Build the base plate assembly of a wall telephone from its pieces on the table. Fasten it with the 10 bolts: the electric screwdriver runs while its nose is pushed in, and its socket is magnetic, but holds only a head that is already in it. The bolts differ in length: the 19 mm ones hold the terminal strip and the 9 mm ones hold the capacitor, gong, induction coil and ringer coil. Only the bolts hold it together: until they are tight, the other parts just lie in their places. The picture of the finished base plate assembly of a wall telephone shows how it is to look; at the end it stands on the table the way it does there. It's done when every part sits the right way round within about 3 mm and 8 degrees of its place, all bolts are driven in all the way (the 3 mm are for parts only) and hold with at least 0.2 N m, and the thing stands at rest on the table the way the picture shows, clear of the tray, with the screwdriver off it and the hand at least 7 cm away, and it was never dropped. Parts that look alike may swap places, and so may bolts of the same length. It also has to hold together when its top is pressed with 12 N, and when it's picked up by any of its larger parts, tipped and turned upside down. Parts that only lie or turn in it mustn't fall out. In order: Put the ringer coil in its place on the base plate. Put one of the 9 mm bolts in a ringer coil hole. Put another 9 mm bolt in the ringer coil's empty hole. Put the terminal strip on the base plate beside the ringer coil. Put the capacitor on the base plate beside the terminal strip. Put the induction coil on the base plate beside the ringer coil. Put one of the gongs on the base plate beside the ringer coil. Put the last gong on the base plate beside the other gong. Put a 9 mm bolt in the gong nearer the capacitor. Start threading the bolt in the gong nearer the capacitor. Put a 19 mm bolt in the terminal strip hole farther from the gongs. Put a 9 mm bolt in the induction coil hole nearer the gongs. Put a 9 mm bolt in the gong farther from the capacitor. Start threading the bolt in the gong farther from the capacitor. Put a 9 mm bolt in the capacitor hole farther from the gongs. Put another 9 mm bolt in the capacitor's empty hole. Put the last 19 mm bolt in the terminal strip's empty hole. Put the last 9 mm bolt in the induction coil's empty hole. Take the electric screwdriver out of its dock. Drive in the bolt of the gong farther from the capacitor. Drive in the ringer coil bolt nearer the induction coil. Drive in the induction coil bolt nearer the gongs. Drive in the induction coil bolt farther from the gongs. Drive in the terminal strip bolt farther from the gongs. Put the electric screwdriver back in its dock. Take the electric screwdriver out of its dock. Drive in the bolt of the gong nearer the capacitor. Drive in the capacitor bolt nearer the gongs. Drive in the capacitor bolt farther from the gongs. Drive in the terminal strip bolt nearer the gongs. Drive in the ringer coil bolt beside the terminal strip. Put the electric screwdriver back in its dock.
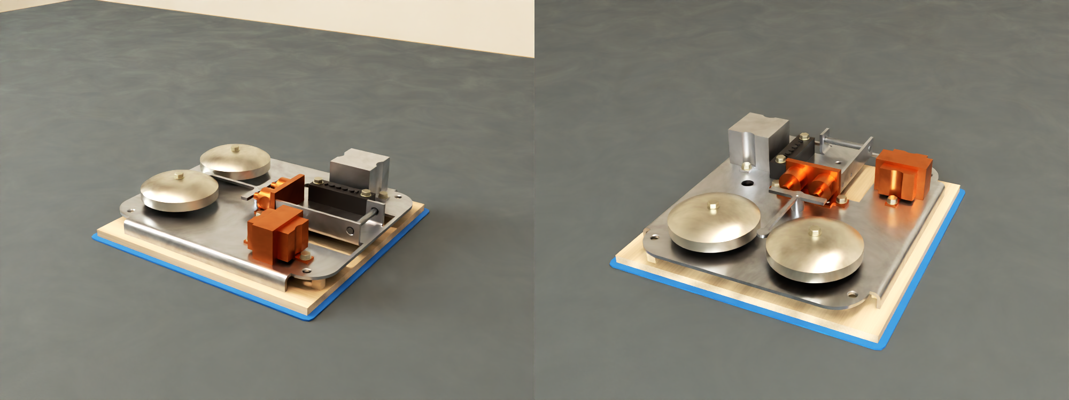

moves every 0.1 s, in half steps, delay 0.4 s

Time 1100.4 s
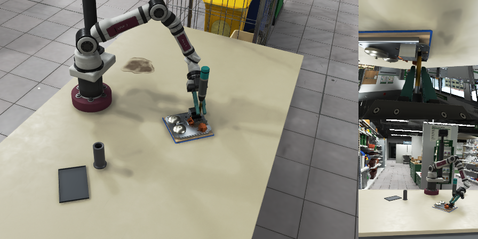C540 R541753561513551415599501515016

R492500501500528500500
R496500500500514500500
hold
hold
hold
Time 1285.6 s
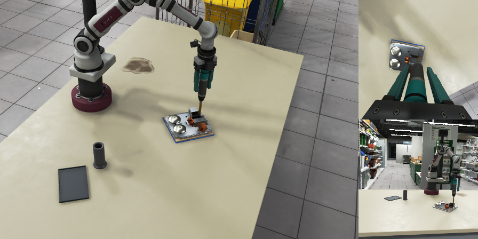C540 R539728569500600499589501546047

R500500500500500500497
hold
R500500500500500500497
hold
R500500500500500500497
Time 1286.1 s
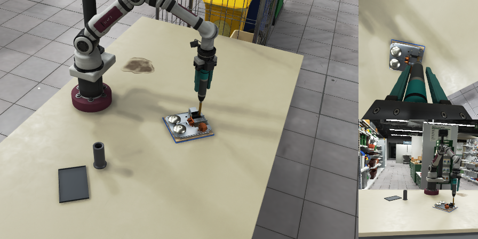C540 R539728569500600499589501546041

hold
R500500500500500500497
hold
hold
R500500500500500500496
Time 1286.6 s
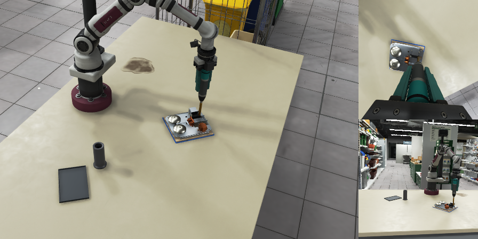C540 R539728569500600499589501546033

R500500500500500500509
hold
hold
hold
hold
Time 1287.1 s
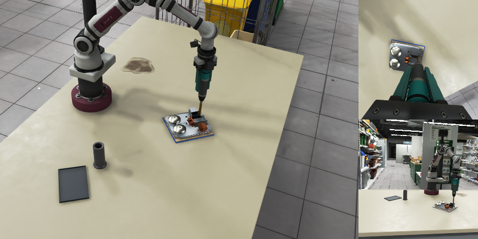C540 R539728569500600499589501546033

hold
hold
hold
hold
hold
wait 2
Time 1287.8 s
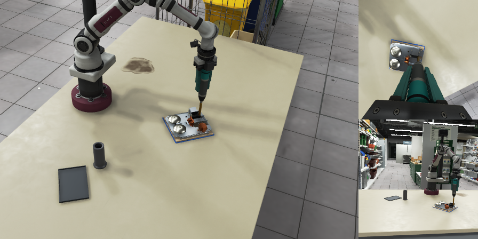C540 R539728569500600499589501546033

hold
hold
hold
hold
hold
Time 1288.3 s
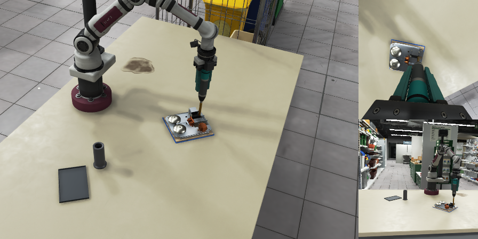C540 R539728569500600499589501546033

R500500500500482500500
R500500500498450501500
R500500500498430501500
R500500500498424501500
R502500499499422503500
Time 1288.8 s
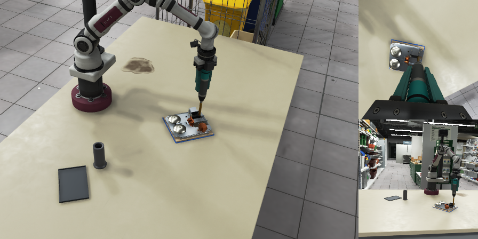C540 R539728569500600499588501548033

R502500499499422503500
R499498498498422501500
R500500500498422501500
R502498499498422501500
R499498498498422501500
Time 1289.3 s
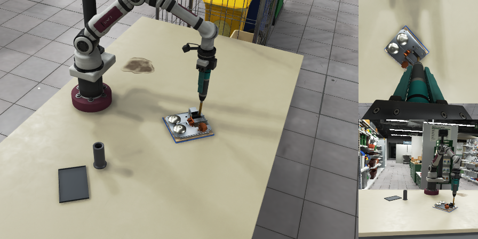C540 R540728569500600498539502592033

R499500498498422501500
R500500500496422502500
R500500500496422502500
R500500500496422502500
R500500500496422502500
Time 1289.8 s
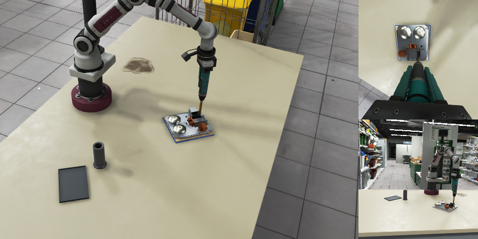C540 R539728569501600498473502596033

R501500497498422501500
R501500497498422501500
R500500500496422502500
R500500500496422502500
R501500497498422501500
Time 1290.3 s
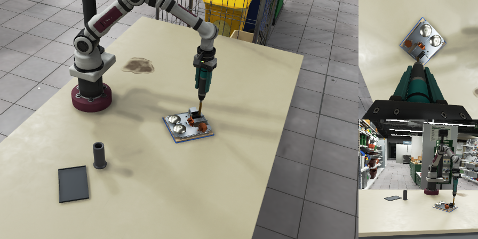C540 R539728569502600498414503552033

R499500498498424501500
R500500500498442501500
R500500500498472501500
R498502501
R497500499
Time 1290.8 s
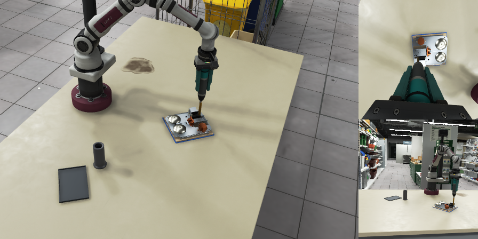C540 R540728568502600499404502472033

hold
R500500500500500500518
hold
hold
hold
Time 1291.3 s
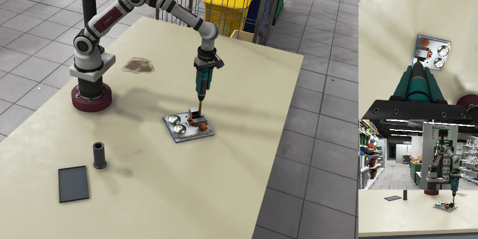C540 R540728568503600499411502454033

hold
hold
hold
hold
hold
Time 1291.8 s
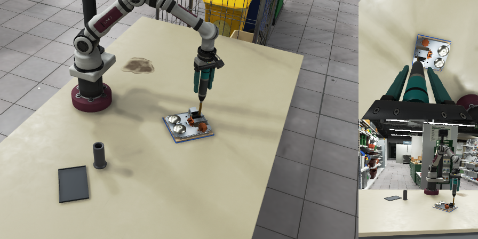C540 R540728569503600499411502454051

hold
hold
hold
hold
hold
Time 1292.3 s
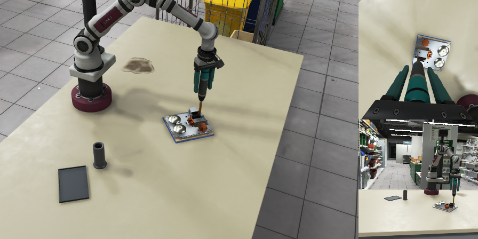C540 R540728568503600499411502454051

hold
hold
hold
hold
hold
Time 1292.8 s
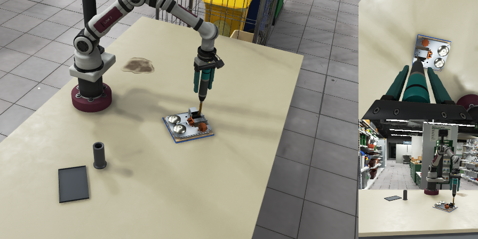C540 R540728568503600499411502454051

hold
R500500500500512500500
R501500502500536500500
R499500503500550500500
R499500503502554499500
R501500502501556497500
R501500502499556498500
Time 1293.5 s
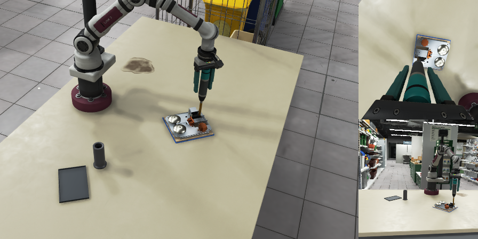C540 R540728568503600498408502461051

R500500500500554500500
R500500500502554499500
R500500500502554499500
R500500500500554500500
R500500500500556500500
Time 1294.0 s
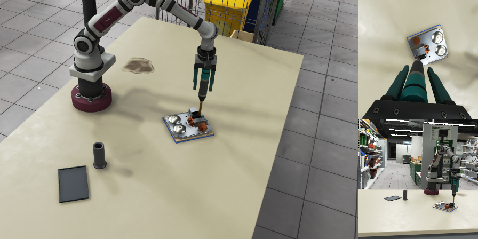C540 R540728569503600497401503512051

R500500500501554497500
R500500500501554497500
R501500502502554499500
R499500503502554499500
R498500501500556500500
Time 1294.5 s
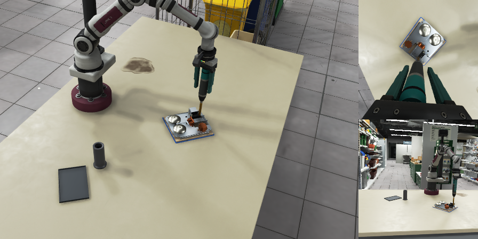C540 R540728569502600497418503557051

R500500500500556500500
R502500499502554499500
R500500500502554499500
R500500500499554498500
R500500500499554498500
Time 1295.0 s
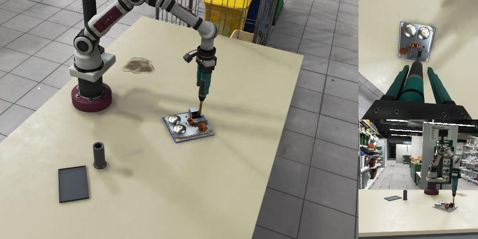C540 R540728569501600497462504593051

R500500500502556499500
R500500500502556499500
R500500500502554499500
R498500501502554499500
R497500499500554500500
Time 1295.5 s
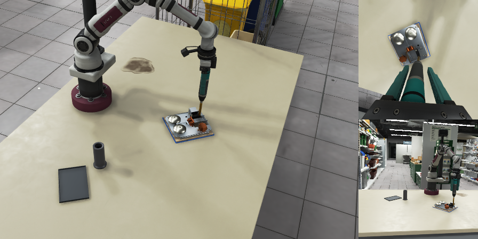C540 R540728569501600497514503599051

R499500498499554498500
R500500500501554497500
R500500500502554499500
R500500500502556499500
R500500500500542500500
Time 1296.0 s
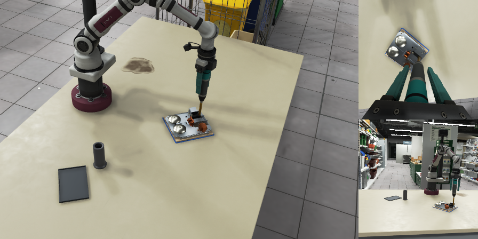C540 R539728568500600497562502578051

R500500500500520500500
hold
hold
hold
R501500502
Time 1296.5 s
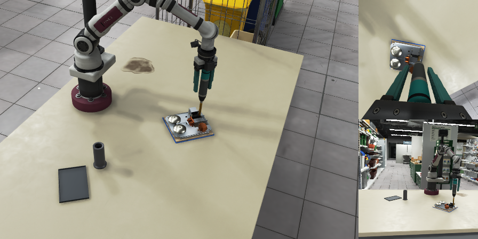C540 R539728568499600498590501543051

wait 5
R500500500500500500497
R500500500500500500496
R500500500500500500509
R500500500500500500497
hold
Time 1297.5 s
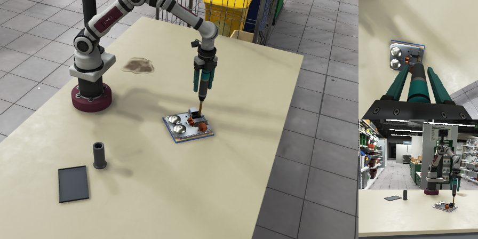C540 R539728569499600498590501543051

R500500500500500500497
R500500500500500500497
hold
R500500500500500500497
R500500500500500500497
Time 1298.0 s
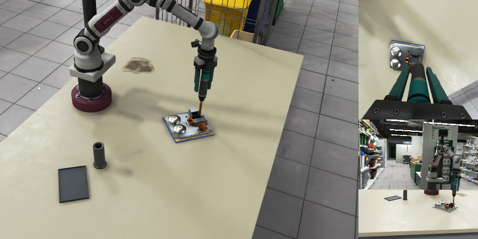C540 R539728569499600498590501543044

hold
hold
R500500500500500500497
hold
R500500500500500500497
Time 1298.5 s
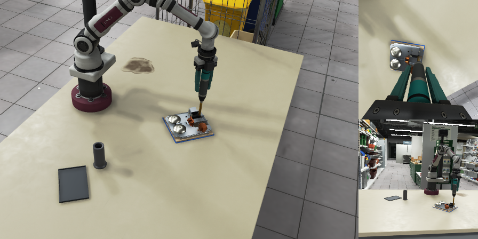C540 R539728569499600498590501543040

hold
hold
hold
hold
hold
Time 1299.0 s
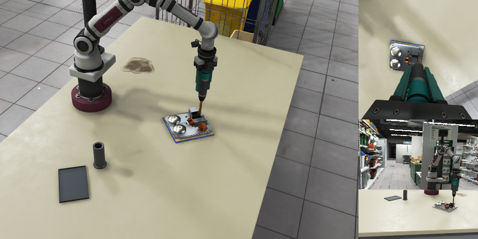C540 R540728569500600498590501543033

R500500500500500500500
hold
hold
hold
hold
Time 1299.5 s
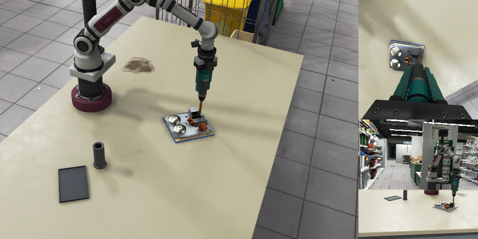C540 R539728569500600498590501543033

hold
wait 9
R500500500500482500500
R500500500500450500500
R500500500498428501500
R500500500498422501500
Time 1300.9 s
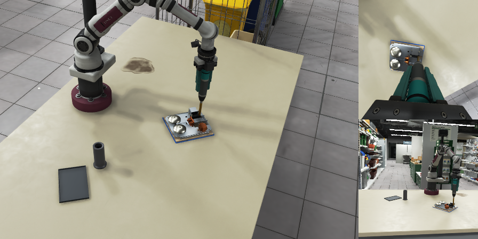C540 R539728569500600498590501543033

R500500500499420503500
R499500498499420503500
R499500498498422501500
R497500499498422501500
R500498500496422502500
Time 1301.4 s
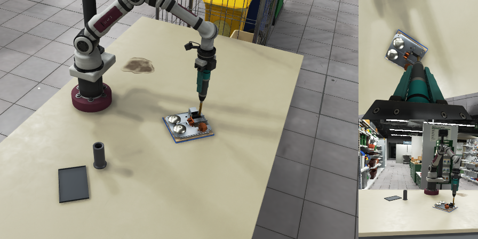C540 R540728569501600498561501579033

R500500500497422503500
R499498498497420503500
R500498500496420502500
R500498500498422501500
R500500500498422501500
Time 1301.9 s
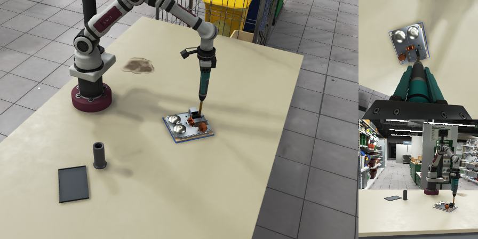C540 R540728569501600498490502599033

R500500500498422501500
R500500500496420502500
R500500500498420501500
R500500500498422501500
R500500500498422501500
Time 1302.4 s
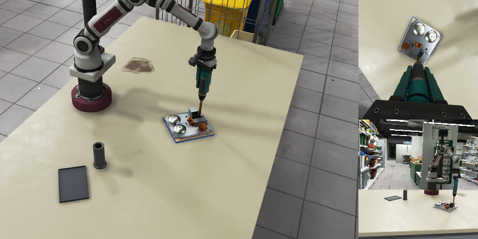C540 R540728569502600498429502571033

R500500500498422501500
R500500500498422501500
R498500501498440501500
R498500501498472501500
hold
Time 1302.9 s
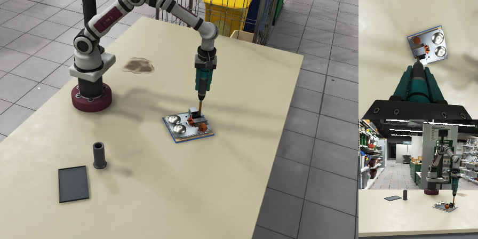C540 R540728569502600498400502495033

R498500501500500500500
hold
hold
R500500500500500500518
hold
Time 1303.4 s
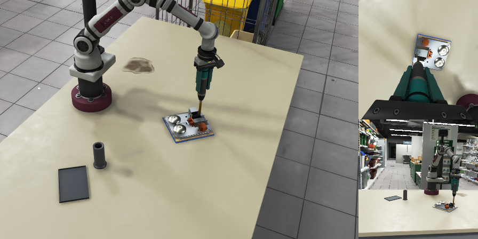C540 R540728569502600499411502454033

hold
hold
hold
hold
hold
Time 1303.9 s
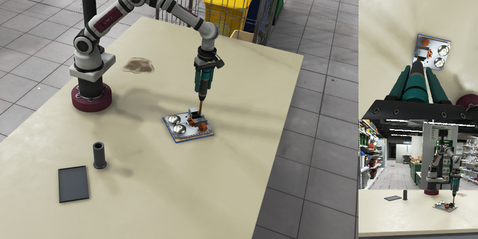C540 R540728569502600499412502453050

hold
hold
hold
hold
hold
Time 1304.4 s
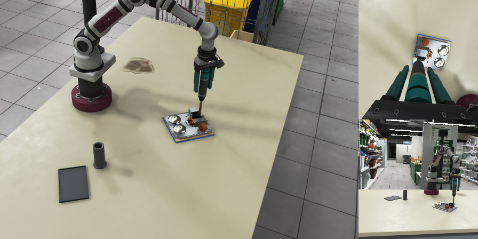C540 R540728569503600499411502454051

hold
hold
hold
hold
hold
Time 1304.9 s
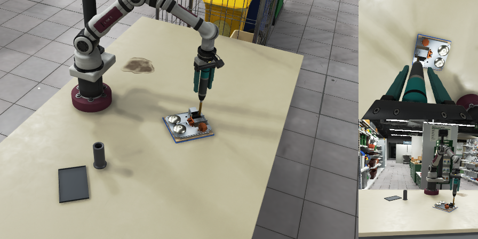C540 R540728569503600499411502454051

hold
hold
hold
R500500500500514500500
R500500500500538500500
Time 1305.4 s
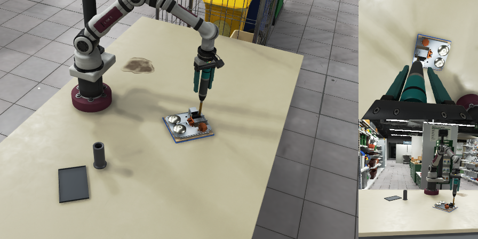C540 R540728569503600499411502454051

R500500500502556499500
R501500502501560497500
R501500502499560498500
R500500500500560500500
R500500500502560499500
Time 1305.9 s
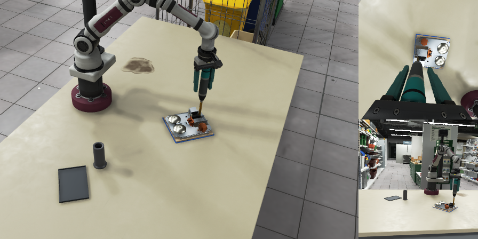C540 R540728569502600498406502466051

R498500501502560499500
R498500501502560499500
R500500500499560498500
R502500499499560498500
R500500500502560499500
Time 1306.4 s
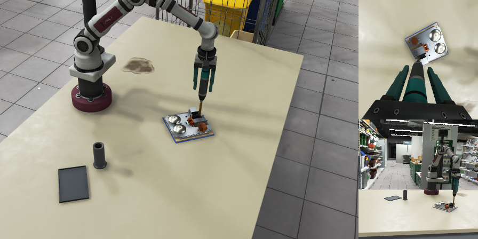C540 R540728569503600498403503523051

R500500500502560499500
R500500500502560499500
R500500500502560499500
R500500500500560500500
R500500500500560500500
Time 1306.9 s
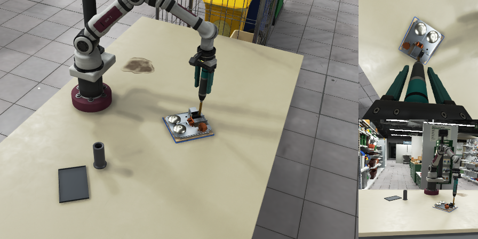C540 R540728569502600497432504573051

R500500500501560497500
R500500500501560497500
R500500500502560499500
R500500500502560499500
R500500500500560500500
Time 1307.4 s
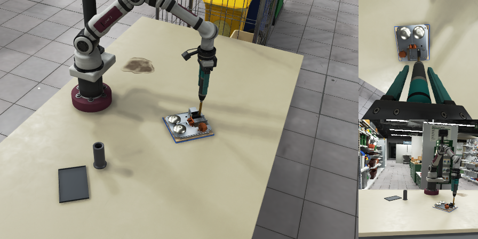C540 R540728569501600497483503598051

R500500500500560500500
R500500500501562497500
R500500500501562497500
R500500500502560499500
R500500500502560499500
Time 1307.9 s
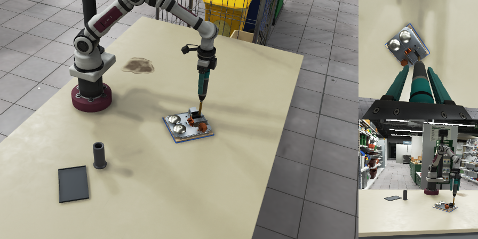C540 R540728568500600497540503592051

R500500500500546500500
R500500500500520500500
hold
R500500500500500500500
hold
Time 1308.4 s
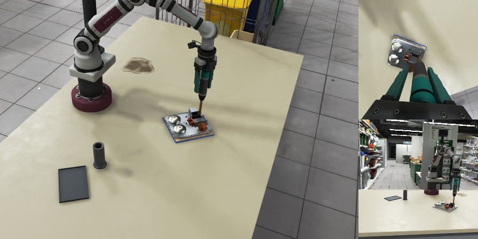C540 R540728568500600498584501554051

hold
hold
hold
hold
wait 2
R500500500500500500497
